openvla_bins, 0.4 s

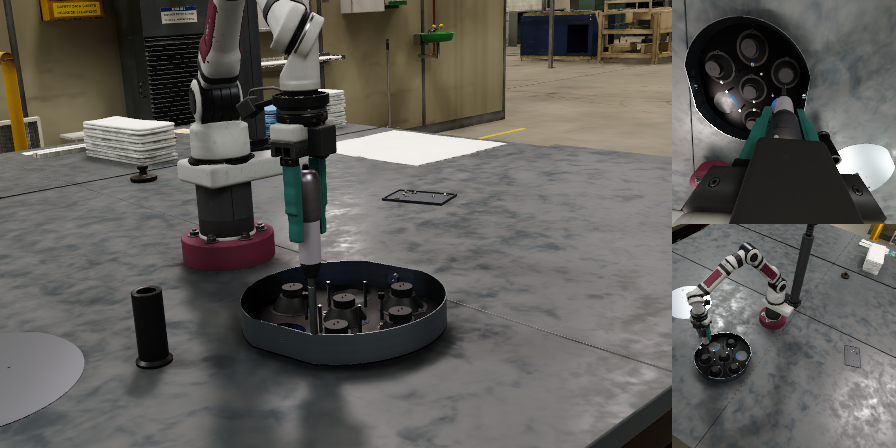R -36 5 990, 4 96 27, -60 24 -77, 35. Camera 435, -5 -96 -27

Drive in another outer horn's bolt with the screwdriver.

128 130 129 128 128 128 0
